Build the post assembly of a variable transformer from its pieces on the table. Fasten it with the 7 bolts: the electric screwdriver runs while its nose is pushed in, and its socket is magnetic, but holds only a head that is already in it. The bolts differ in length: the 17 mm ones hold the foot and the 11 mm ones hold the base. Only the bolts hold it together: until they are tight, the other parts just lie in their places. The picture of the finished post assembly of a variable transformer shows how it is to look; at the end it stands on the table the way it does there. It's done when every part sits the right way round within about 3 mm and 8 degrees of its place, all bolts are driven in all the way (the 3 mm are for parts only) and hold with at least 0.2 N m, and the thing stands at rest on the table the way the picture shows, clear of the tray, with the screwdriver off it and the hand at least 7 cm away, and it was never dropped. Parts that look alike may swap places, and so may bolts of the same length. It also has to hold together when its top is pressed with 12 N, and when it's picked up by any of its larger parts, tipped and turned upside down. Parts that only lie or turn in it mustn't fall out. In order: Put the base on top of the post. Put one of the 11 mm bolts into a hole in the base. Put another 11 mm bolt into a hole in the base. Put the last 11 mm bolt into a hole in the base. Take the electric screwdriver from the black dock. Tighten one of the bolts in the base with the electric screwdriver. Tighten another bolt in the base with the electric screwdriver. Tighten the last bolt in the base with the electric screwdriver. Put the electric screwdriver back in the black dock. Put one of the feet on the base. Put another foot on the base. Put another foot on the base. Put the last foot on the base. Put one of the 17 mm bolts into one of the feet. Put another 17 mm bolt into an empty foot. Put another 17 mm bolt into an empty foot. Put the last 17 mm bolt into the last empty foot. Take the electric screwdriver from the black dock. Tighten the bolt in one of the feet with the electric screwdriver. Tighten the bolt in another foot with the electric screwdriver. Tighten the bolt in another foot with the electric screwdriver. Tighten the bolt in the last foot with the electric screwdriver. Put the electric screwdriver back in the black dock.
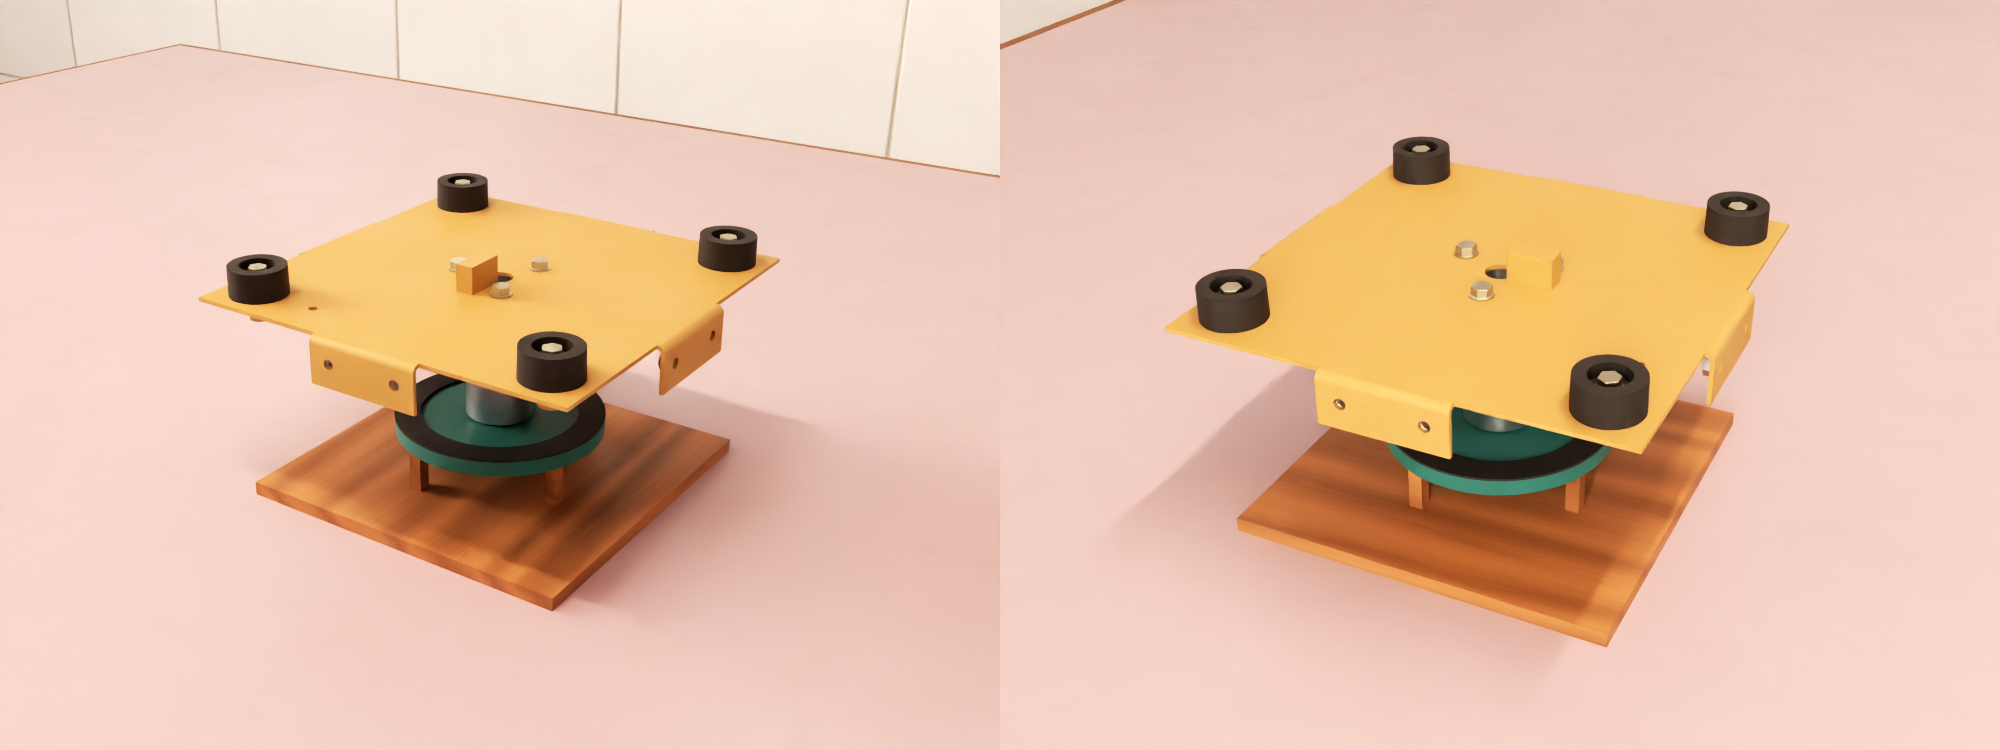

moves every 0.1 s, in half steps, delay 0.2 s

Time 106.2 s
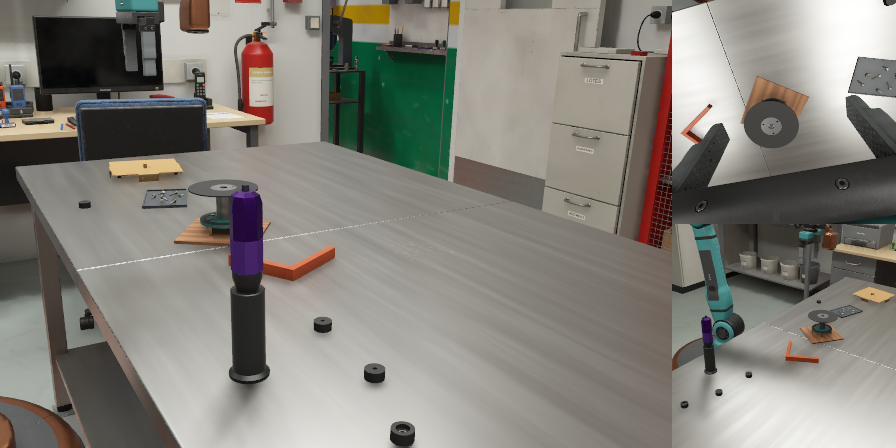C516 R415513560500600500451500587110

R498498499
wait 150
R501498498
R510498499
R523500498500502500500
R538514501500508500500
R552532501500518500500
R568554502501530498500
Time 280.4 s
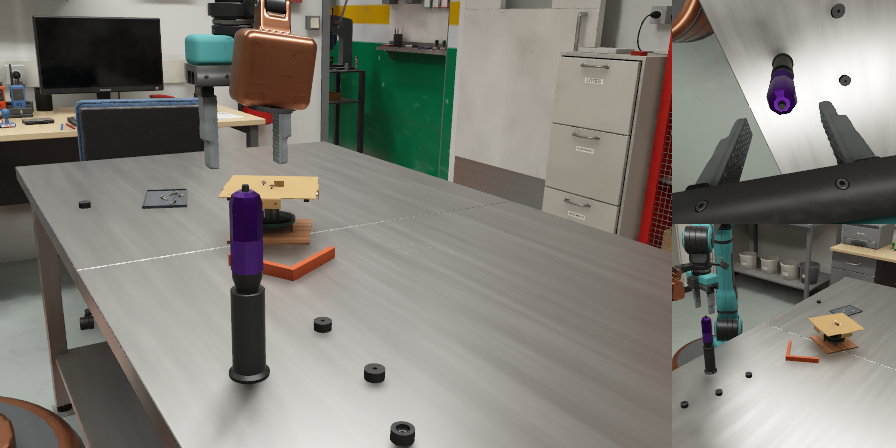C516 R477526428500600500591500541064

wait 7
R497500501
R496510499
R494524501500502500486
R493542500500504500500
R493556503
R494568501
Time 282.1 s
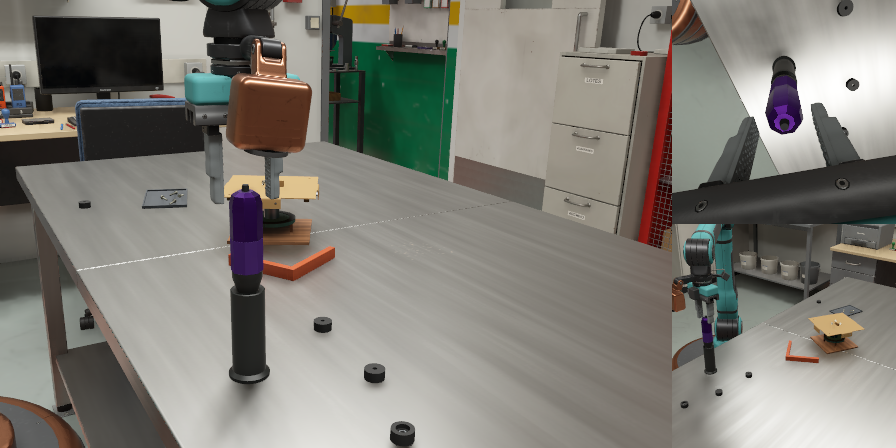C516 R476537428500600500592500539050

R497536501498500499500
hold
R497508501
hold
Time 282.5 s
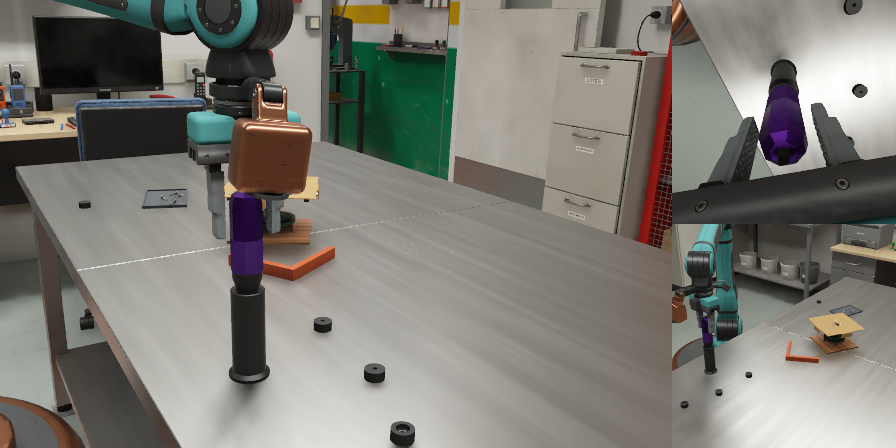C516 R477546428500600500592500539050

hold
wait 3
R497498501500500500460
R497498501500500500460
R497498501500500500460
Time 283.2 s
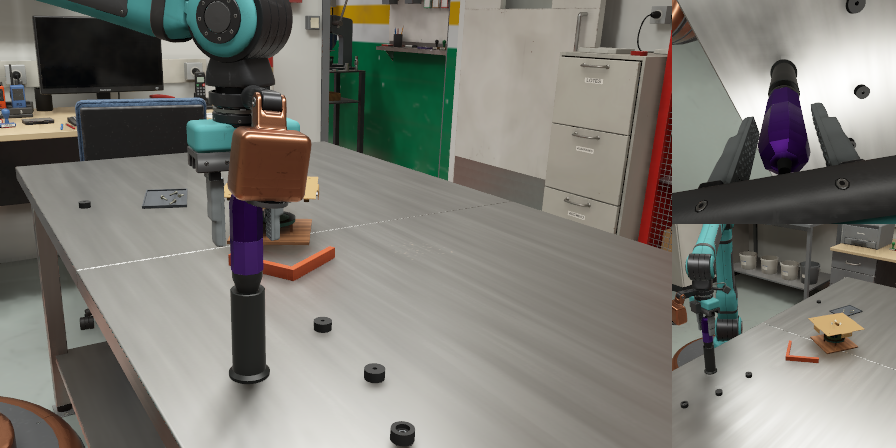C516 R477547428500600500592500539050

R497498501500500500490
R497498501500500500490
R497498501500500500490
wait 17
R497488501
R497476501
R497454501
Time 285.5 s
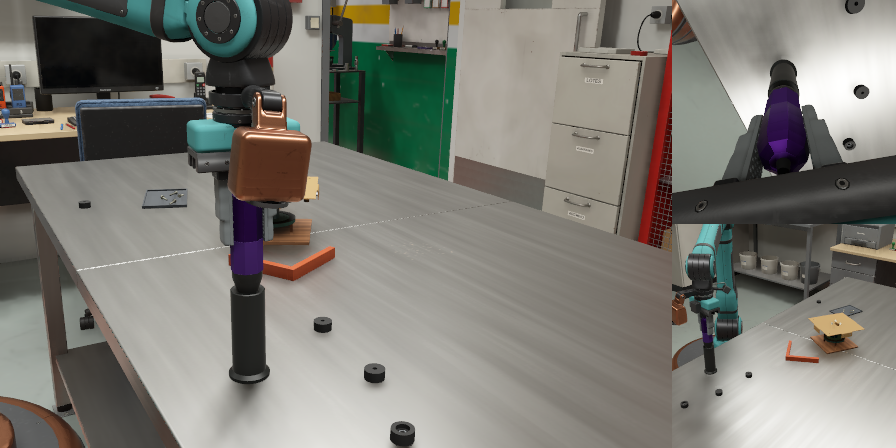C516 R477547428500600500592500539034

R497432501
R497414501
R498404499
R498394499
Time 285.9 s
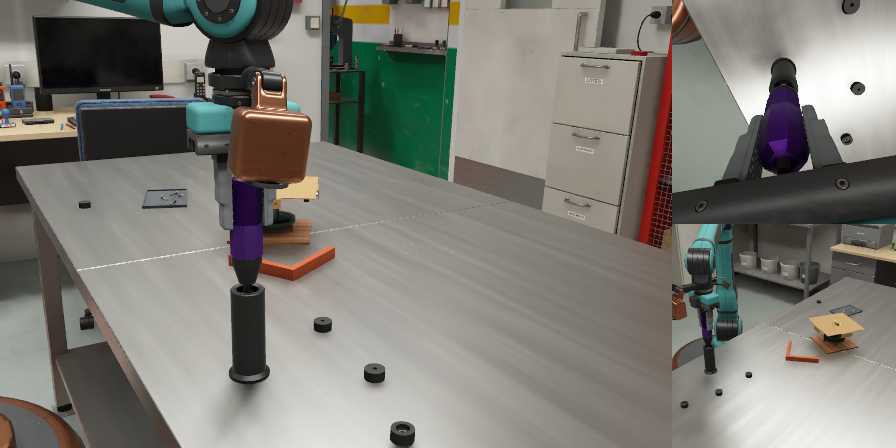C516 R477542428500600500592500539034

R497386501
R496376509
R495366521
R493386553
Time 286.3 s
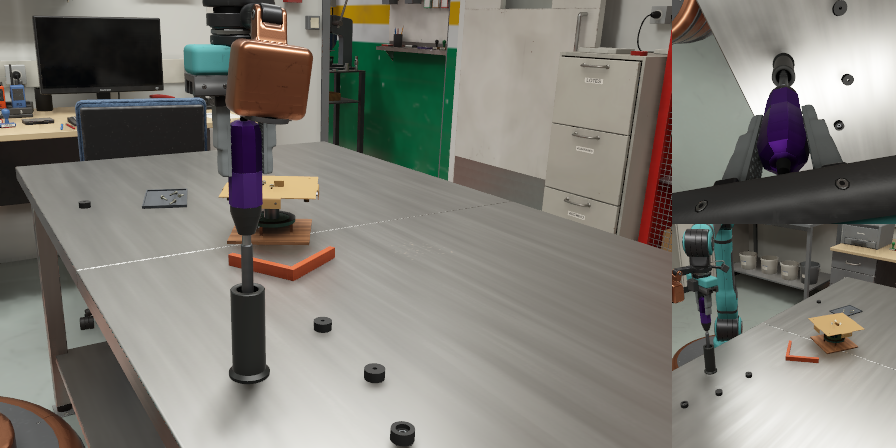C516 R477526427500600500592500539034

R492420591
R491456624
R492480644
R493492650
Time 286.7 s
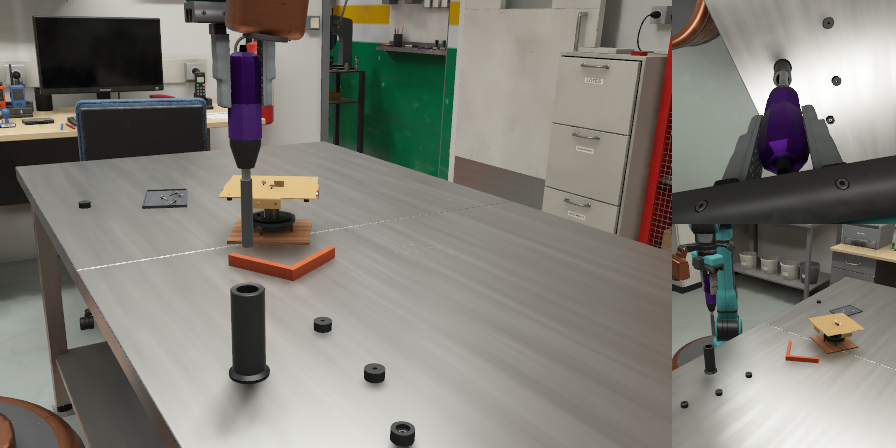C516 R476511436500600499592500539034

R495500651
R496504649
R497506648
R496506649
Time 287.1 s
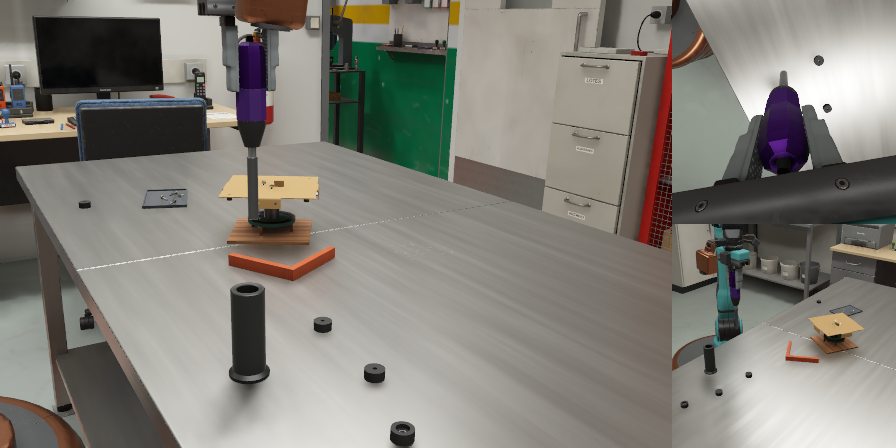C516 R476510458500600499592500539034

R495506651
R495506651
R492506651
R492506651
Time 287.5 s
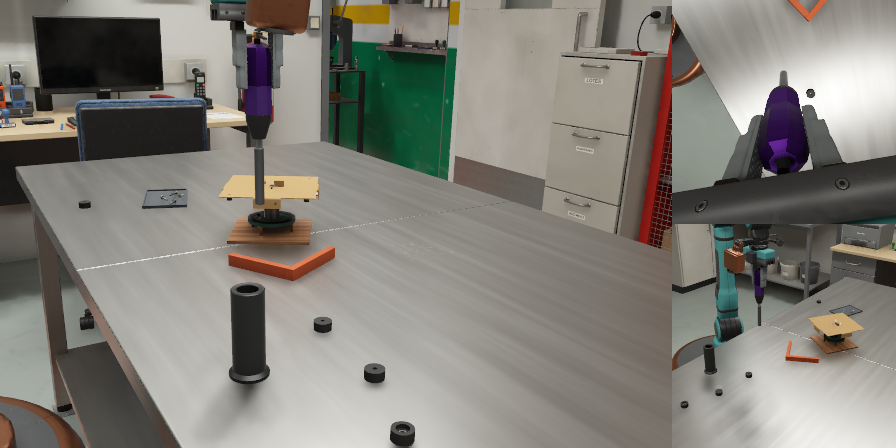C516 R476511480500600499592500539034

R491504650
R492504651
R494504653
R497504652
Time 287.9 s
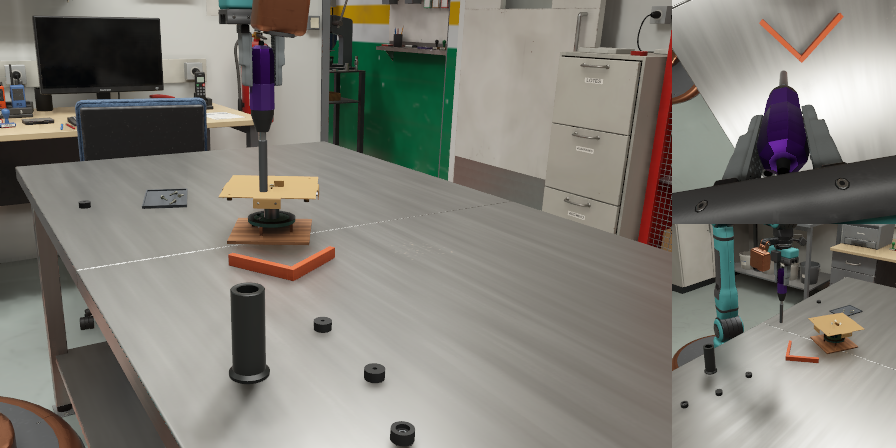C516 R475512503500600499592500539034

R498504650
R501502650
R502504648
R500506640
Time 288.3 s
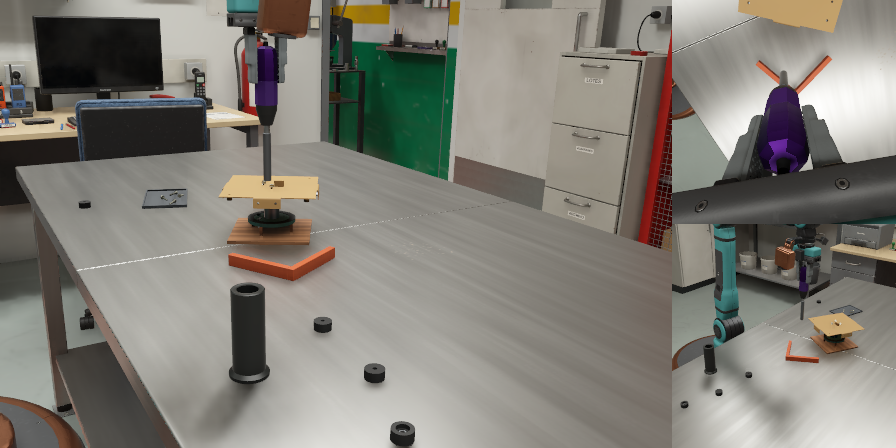C516 R474513525500600499592500539034

R498506629
R495512608
R494520585
R496526560
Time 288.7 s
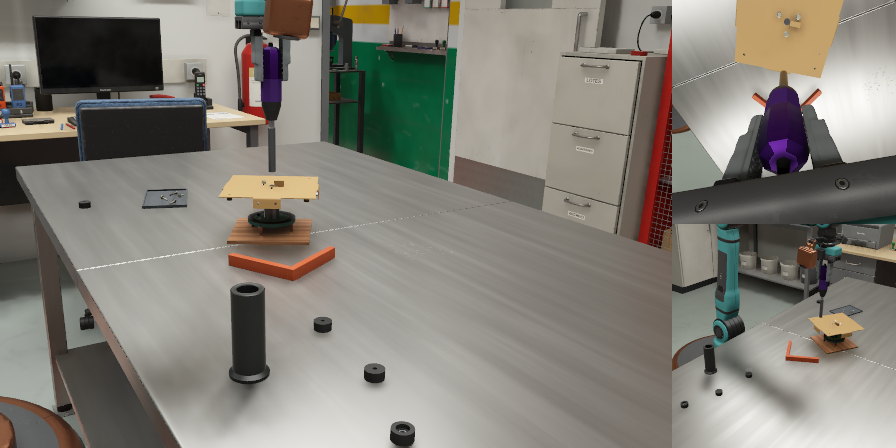C516 R475514546500600499592500539034

R497530541
R499524523
hold
hold
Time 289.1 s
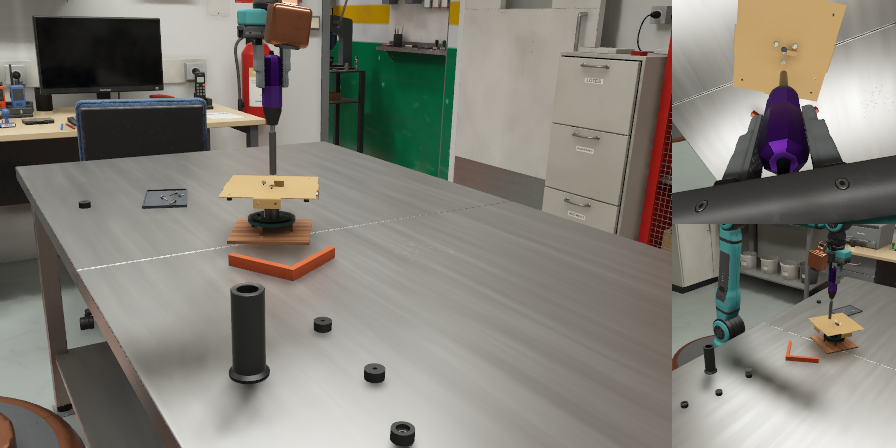C516 R474518556500600500592500539034

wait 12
R497496501
R495498504
R494500508
R494502513
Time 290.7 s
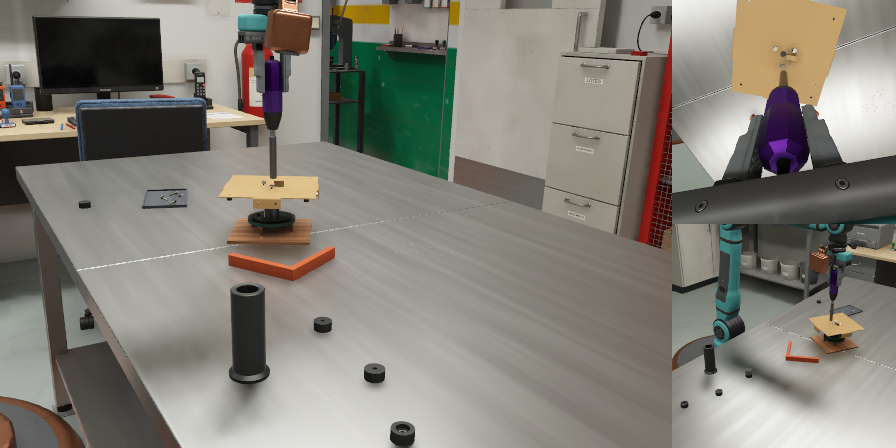C516 R474520557500600500592500539034

R494504513
R496506509
R496508507
R498506503
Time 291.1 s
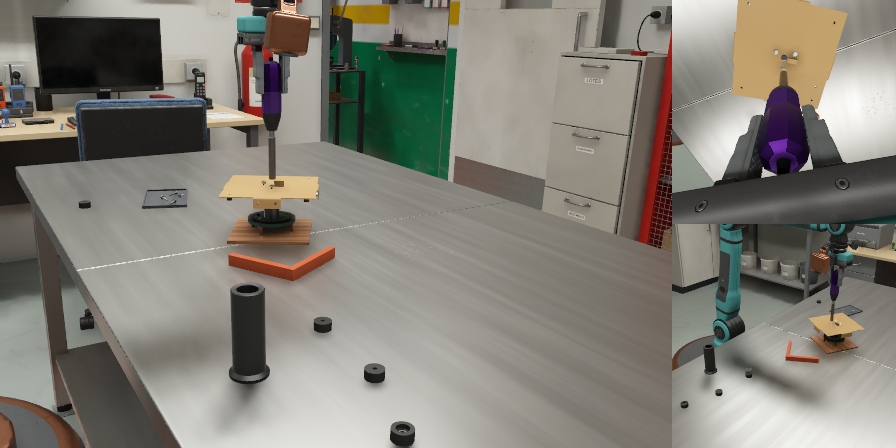C516 R474521559500600500592500539034

hold
hold
hold
hold
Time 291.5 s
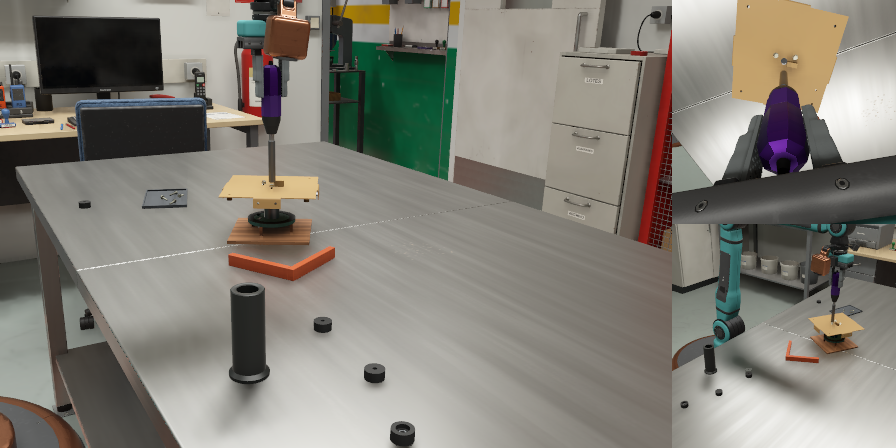C516 R473523559500600500592500539034

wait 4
R498500499
R498502499
R498504499
R498504499
hold
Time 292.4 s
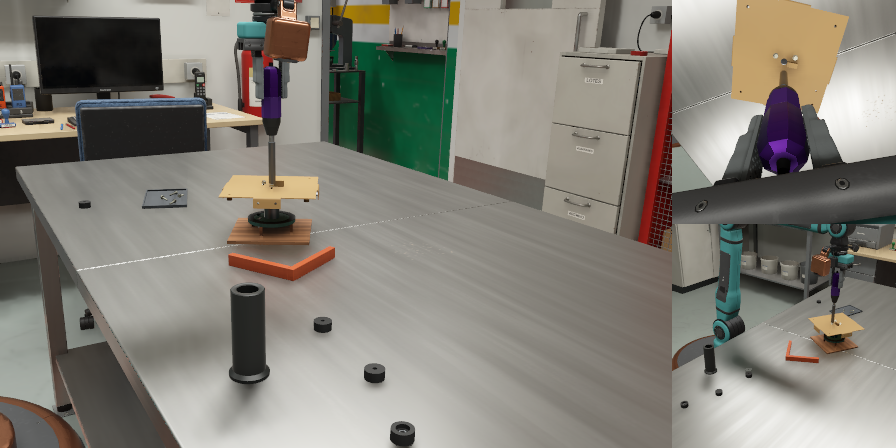C516 R474523559500600500592500539034

hold
R498500499
R498498499
R496498499
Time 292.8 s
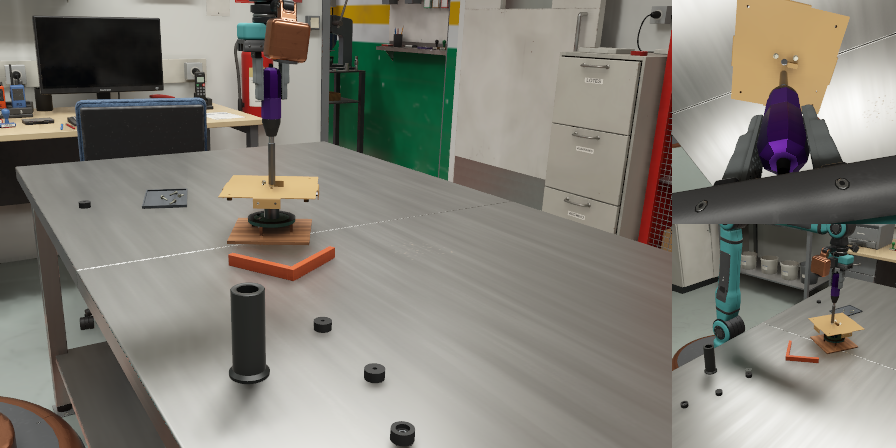C516 R473524559500600500592500539034

hold
R496496499
hold
hold
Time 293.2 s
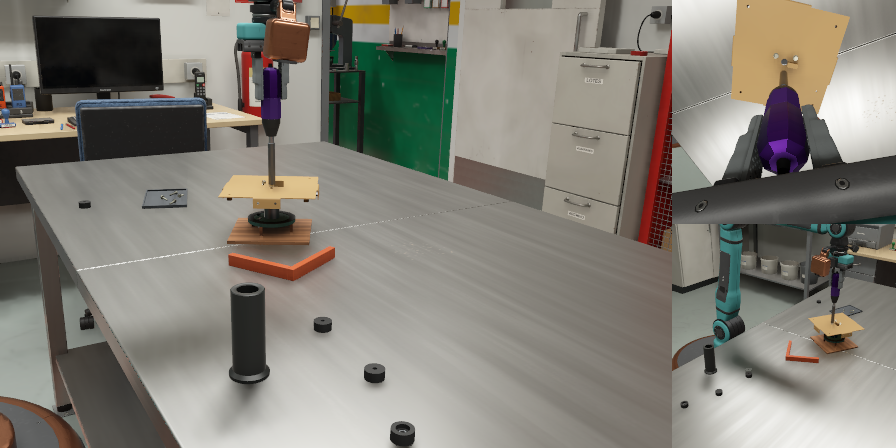C516 R473524559501600500592500539034

hold
hold
hold
hold
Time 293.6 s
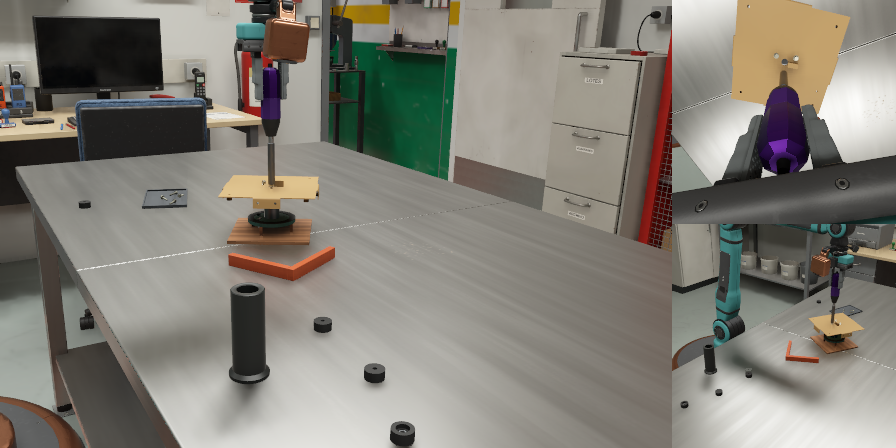C516 R473524560500600500592500539034

hold
hold
hold
hold
R498498499
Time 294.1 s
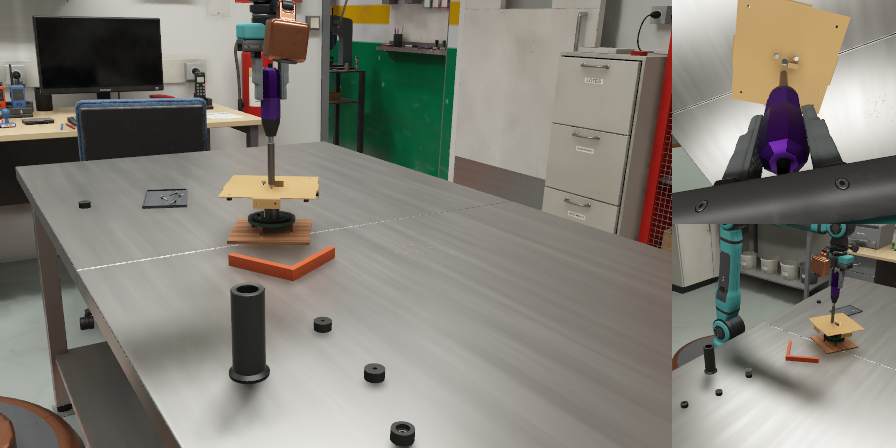C516 R473524559500600500592500539034

R498500499
R498504499
R498506499
hold
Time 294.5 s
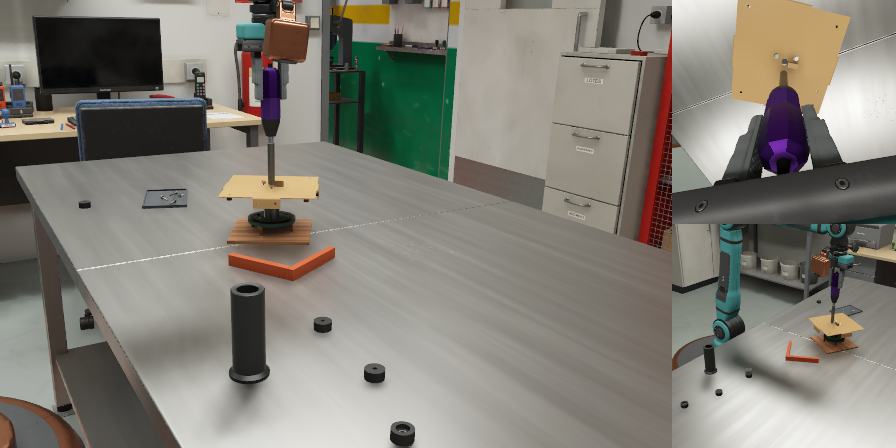C516 R473524559500600500592500539034

R498506499
hold
R498506499
hold
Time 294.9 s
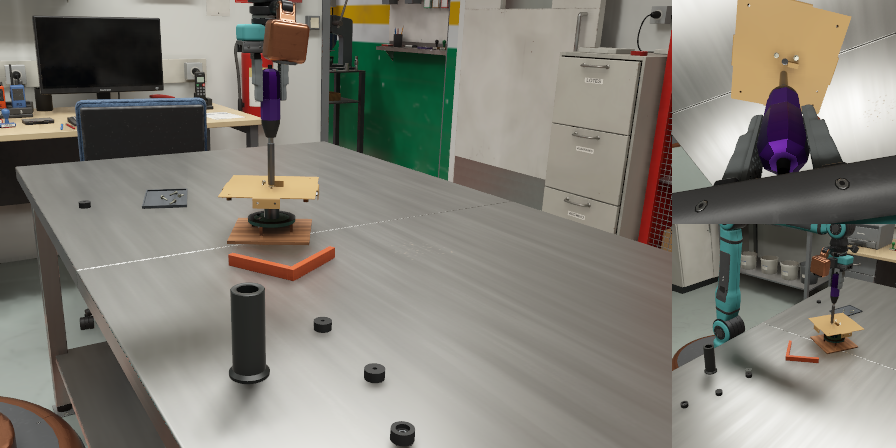C516 R473524559500600499592500539034

R498502499
R498504499
R498506499
hold
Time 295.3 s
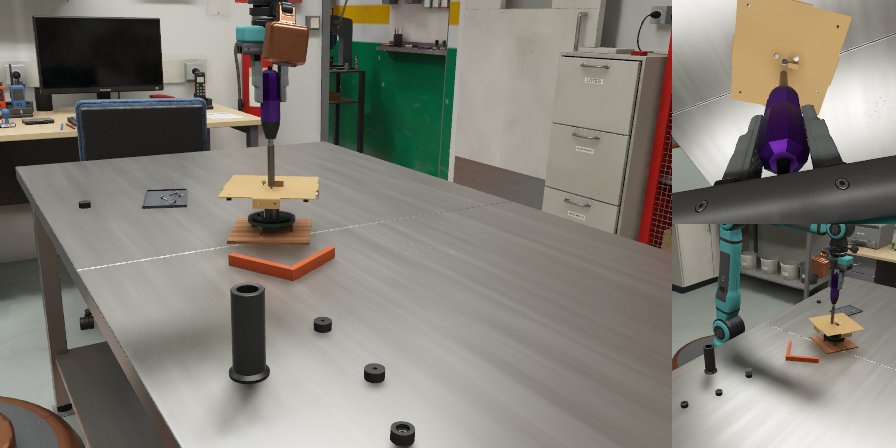C516 R473525559500600500592500539034

hold
R498504499
hold
R498506499
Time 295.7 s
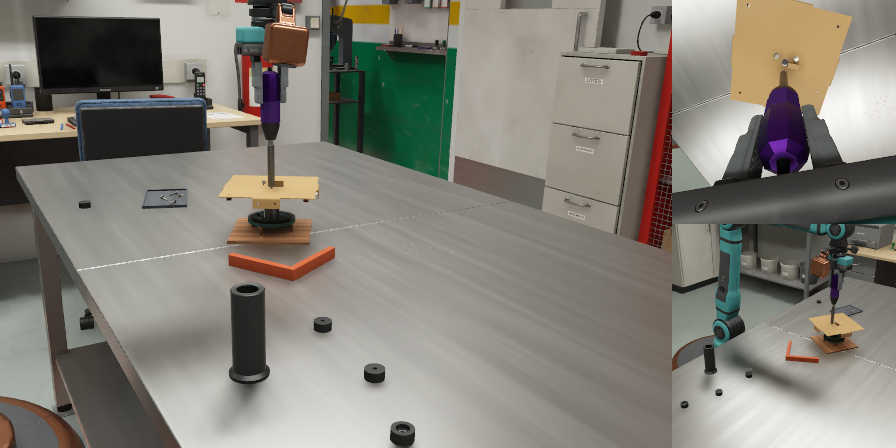C516 R473525559501600500592499539034

hold
hold
hold
R498506499
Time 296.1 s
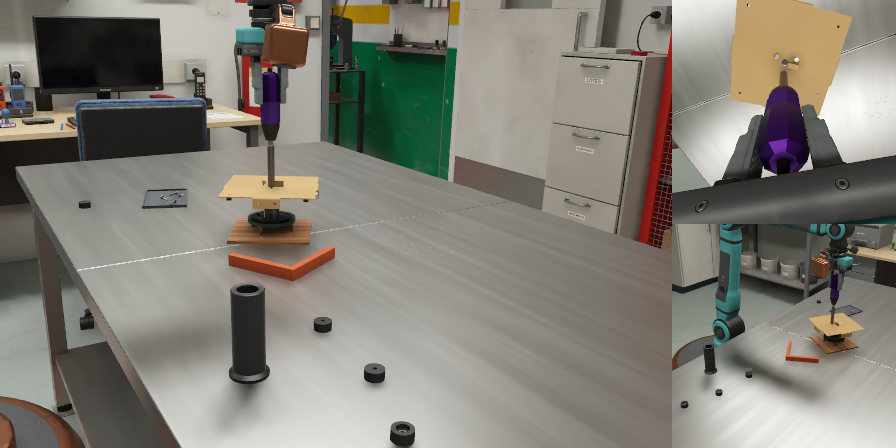C516 R473525559501600500592499539034

hold
hold
hold
R500506500
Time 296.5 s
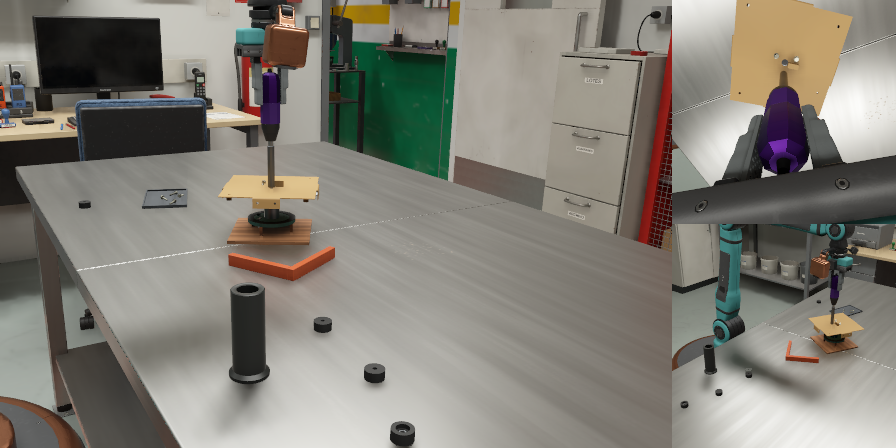C516 R473526559501600500592499539034

hold
hold
R498506499
hold
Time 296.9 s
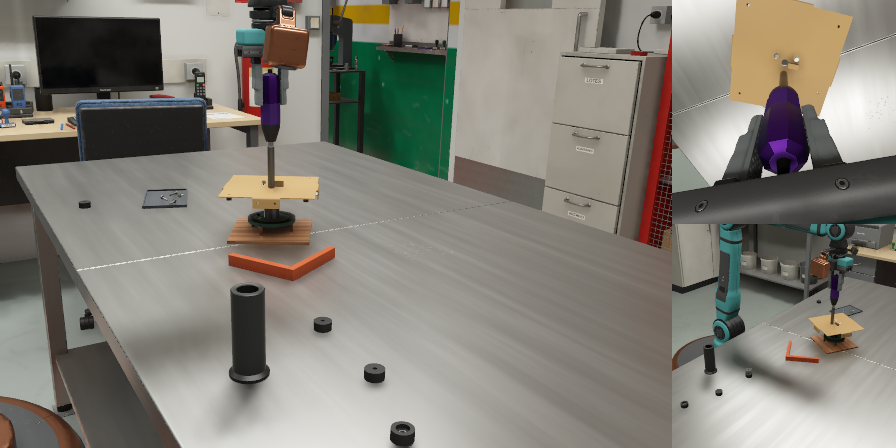C516 R473526559500600500592500539034

hold
hold
R498506499
hold
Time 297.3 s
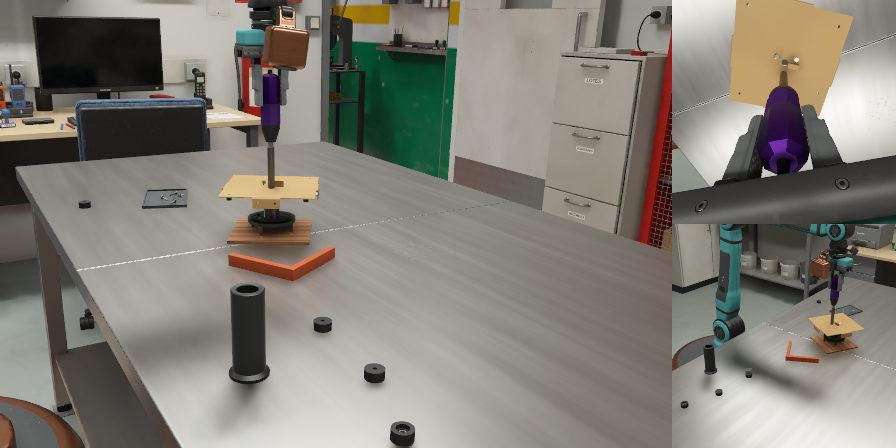C516 R473526559500600500592500539034

hold
R498506499
hold
hold
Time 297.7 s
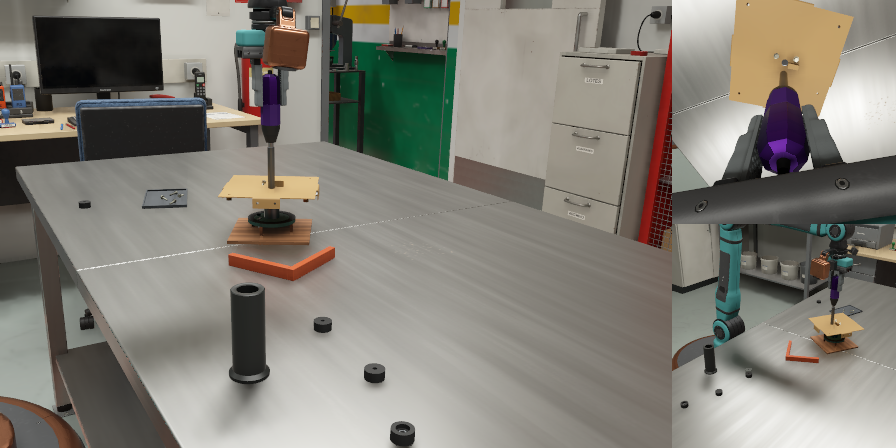C516 R473526559501600500592499539034

hold
hold
hold
hold
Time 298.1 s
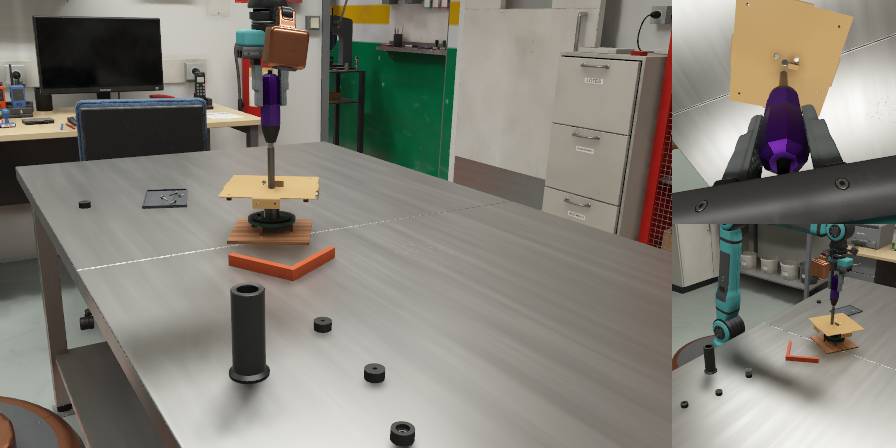C516 R473526559501600500592499539034

hold
hold
hold
hold
R498500499
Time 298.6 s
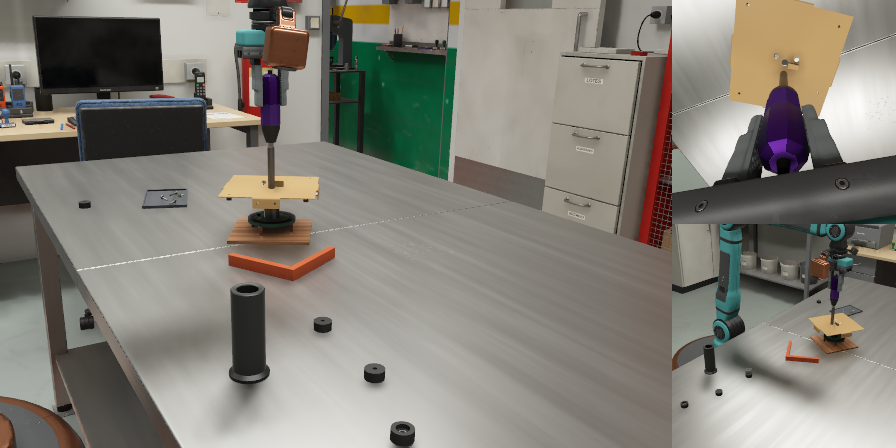C516 R473526559501600500592499539034

R498494499
R498488499
R497484498
R497476498
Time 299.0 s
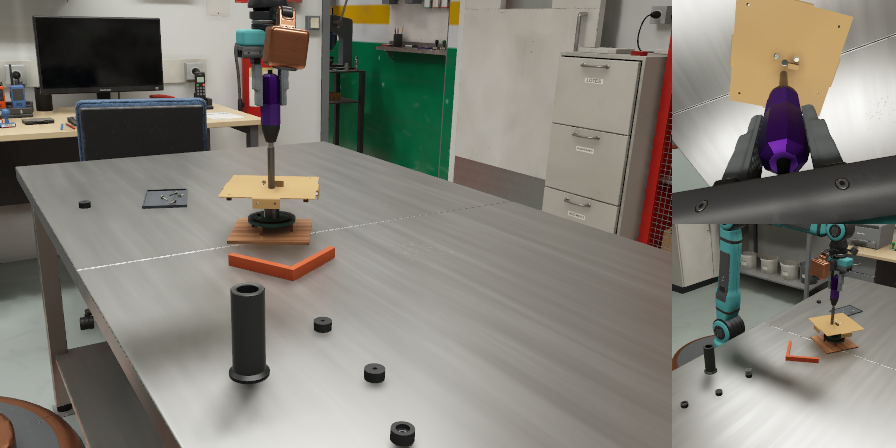C516 R473526559501600500592500539034

R496466499
R487458508
R481462518
R477476523
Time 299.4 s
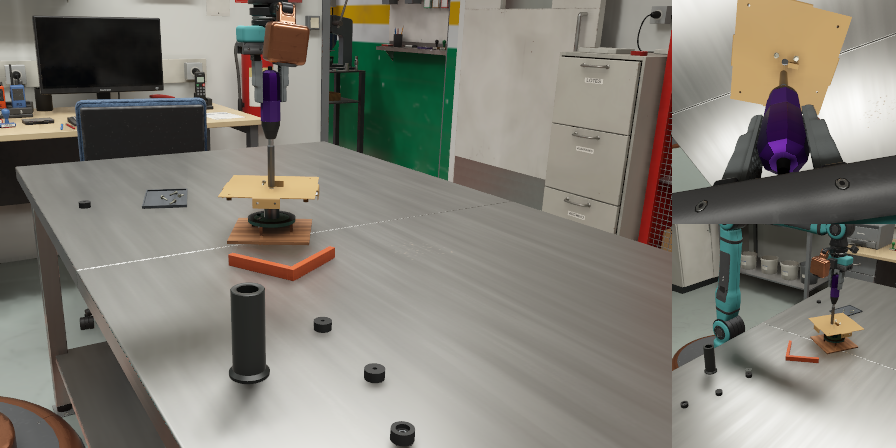C516 R473524559500600500592500539034

R479488524
R484494516
hold
hold
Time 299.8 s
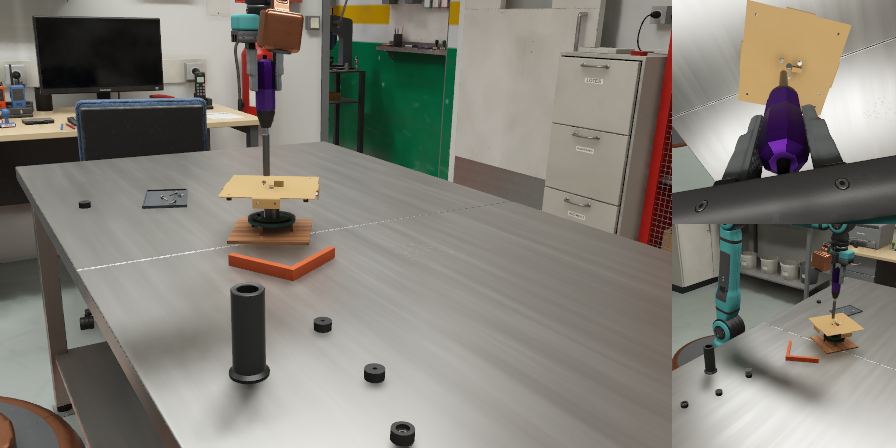C516 R470520562500600500592500539034

hold
hold
hold
hold
hold
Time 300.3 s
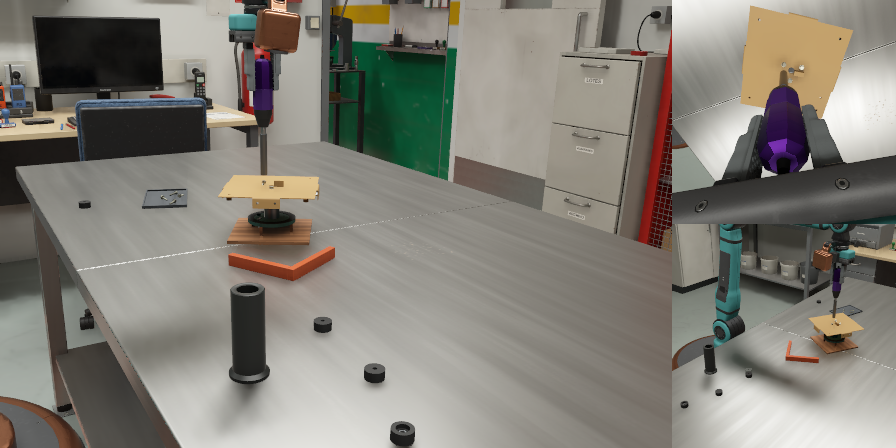C516 R469520563500600500592500539034

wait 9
R499496502
R498500506
R498502511
R497504512
R498504513
R498506511
R499508509
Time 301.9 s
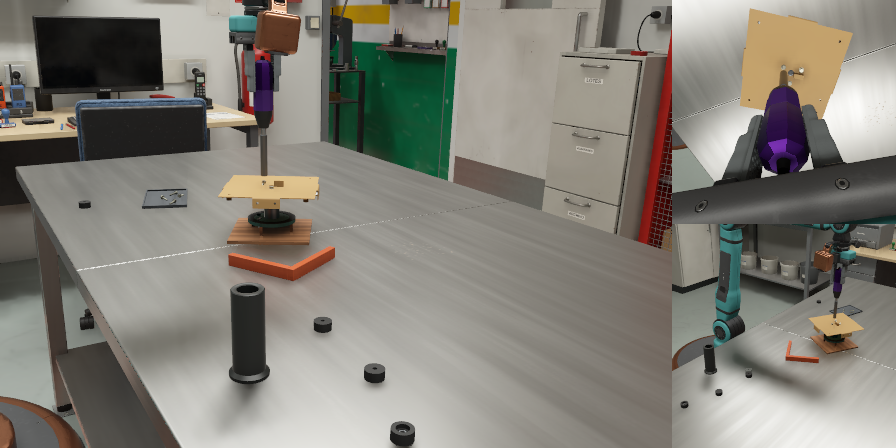C516 R469521565500600500592500539034

R498508506
R498506503
hold
hold
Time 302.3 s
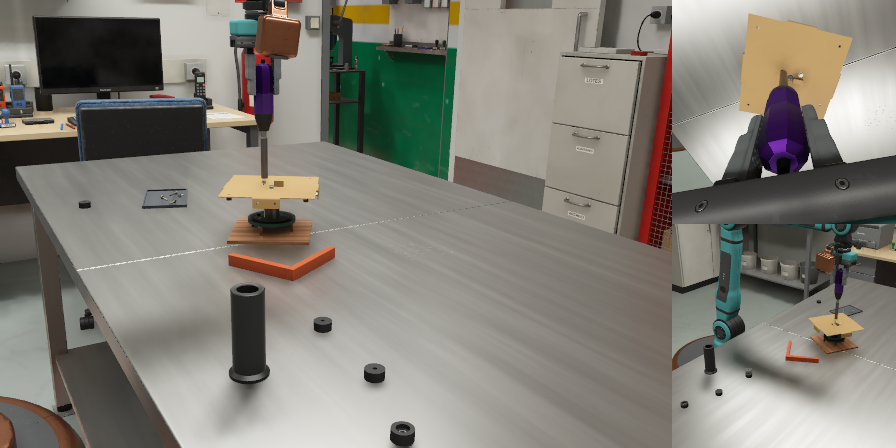C516 R469522566500600500592500539034

hold
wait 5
R499498497
R499500497
R499502497
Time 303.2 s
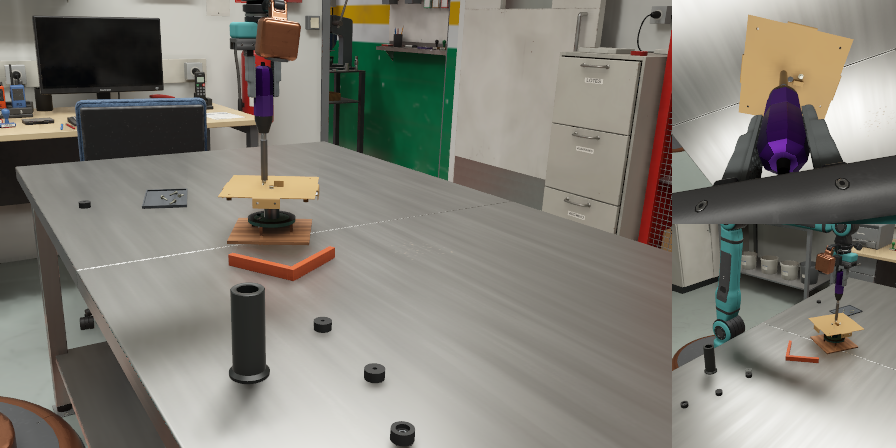C516 R469523567500600500592500539034

R498500499
hold
hold
R496496499
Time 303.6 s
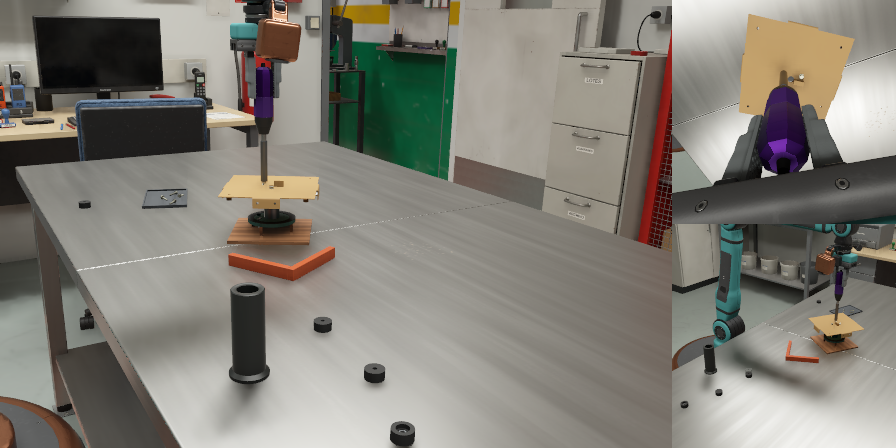C516 R469524566500600500592500539034

hold
R494496498
R492498497
R491498499
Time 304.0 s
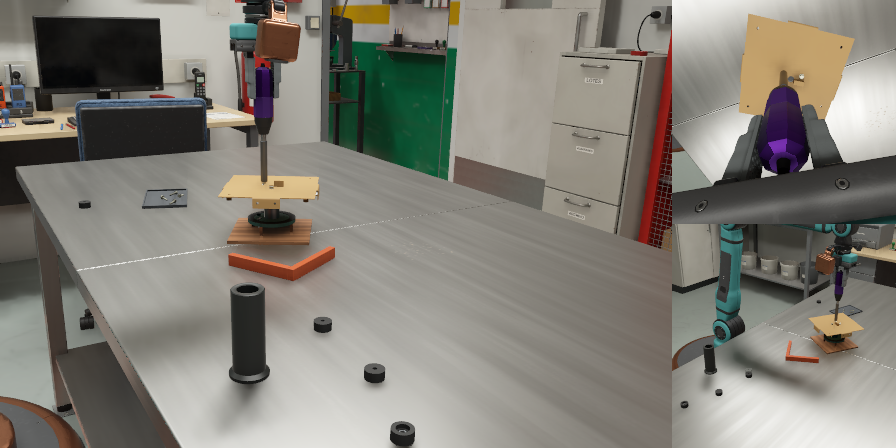C516 R469524567500600500592500539034

hold
hold
R496496499
hold
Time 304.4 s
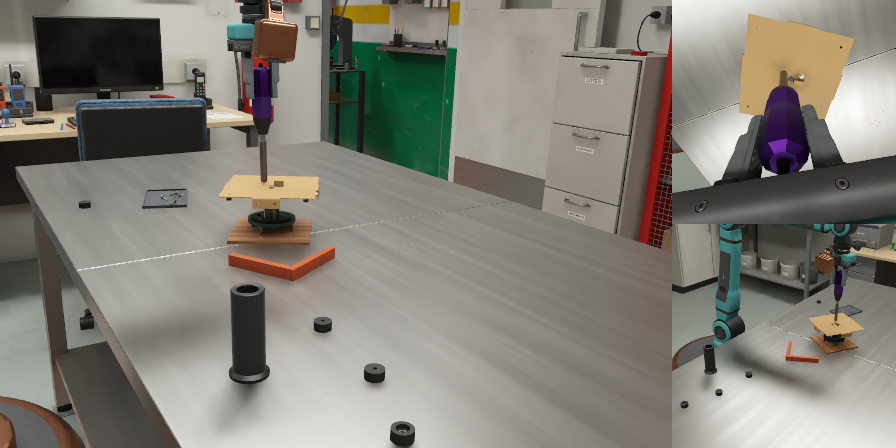C516 R468524566502600500592498539034

hold
hold
hold
hold
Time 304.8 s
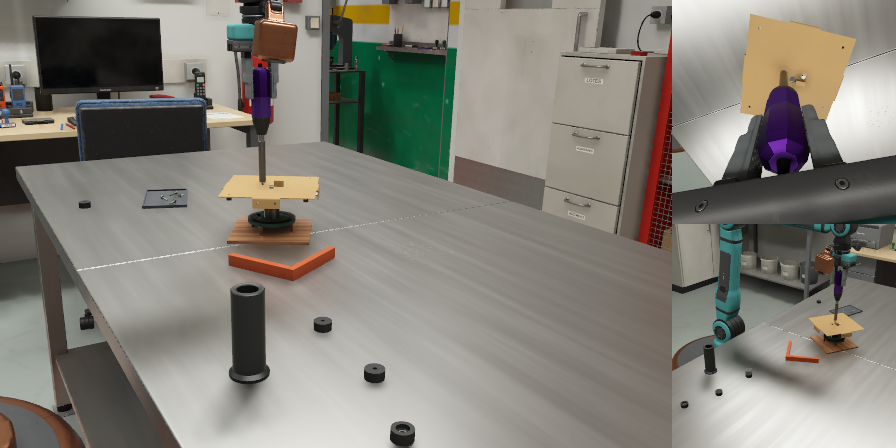C516 R468524566501600500592499539034

hold
hold
R498496499
R498502499
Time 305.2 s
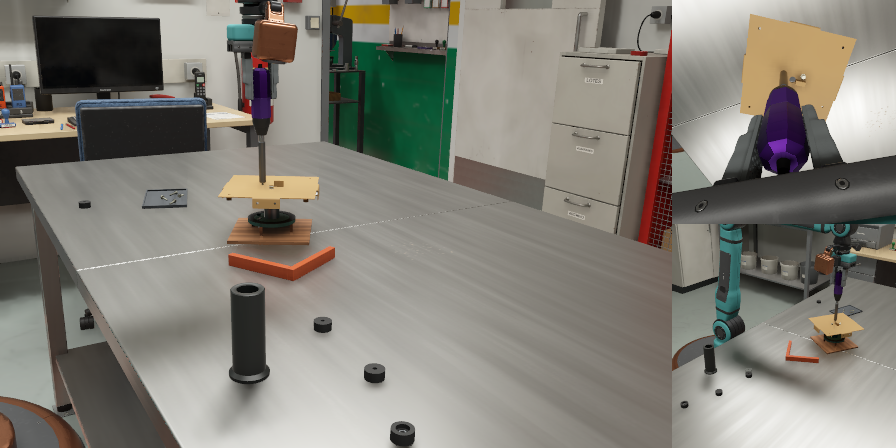C516 R468524566501600500592499539034

R498508499
R500514500
R500516500
R500510500
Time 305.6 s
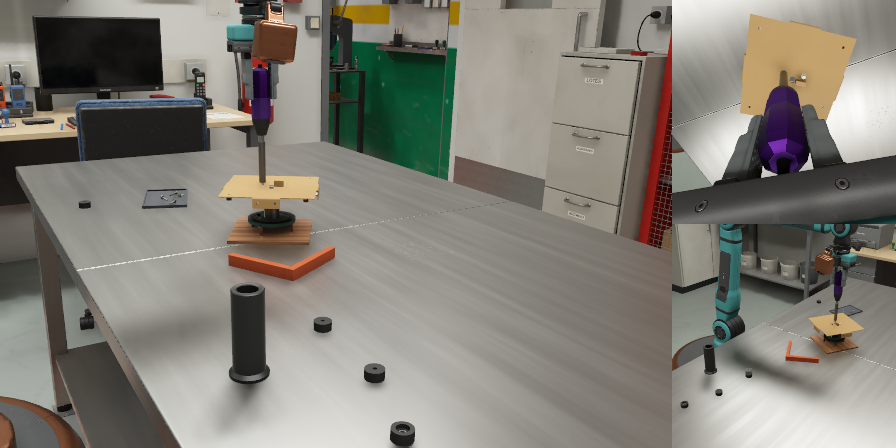C516 R468524566501600500592499539034

hold
hold
R498506499
hold
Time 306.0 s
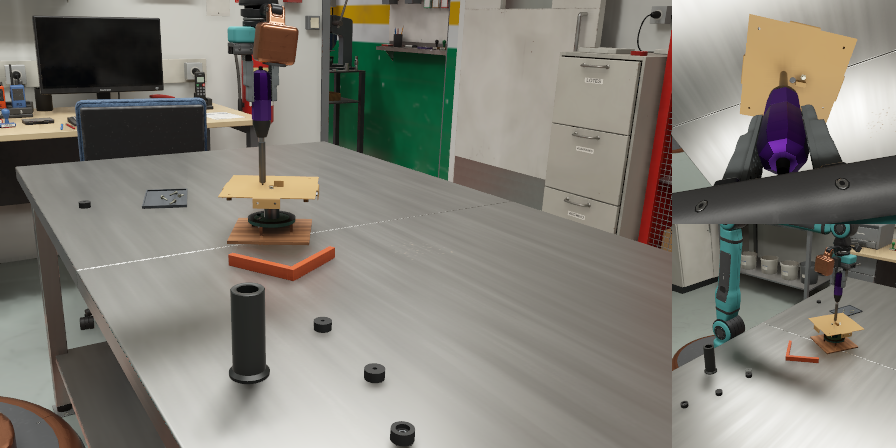C516 R468525566501600500592500539034

R498508499
hold
hold
hold
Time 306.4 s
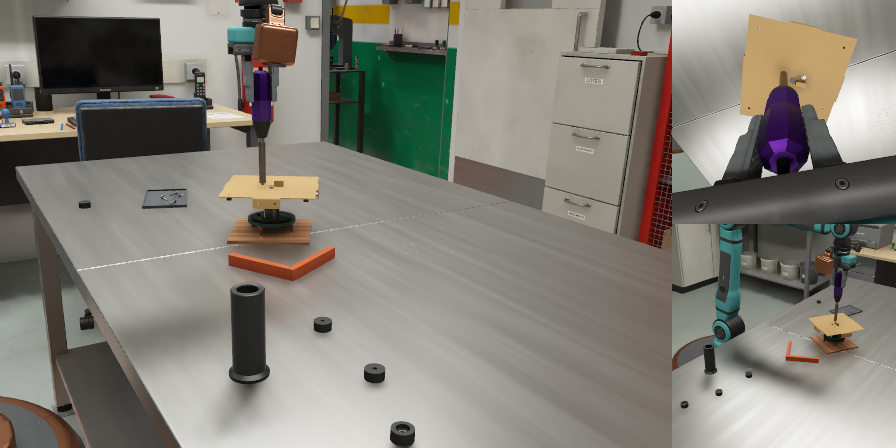C516 R468525566500600500592500539034

hold
hold
hold
R498508499
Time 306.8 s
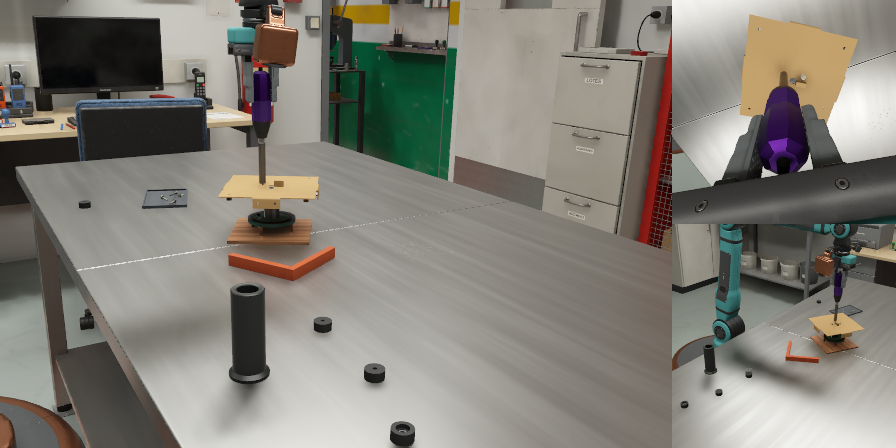C516 R468526566500600500592500539034

hold
R498508499
hold
hold
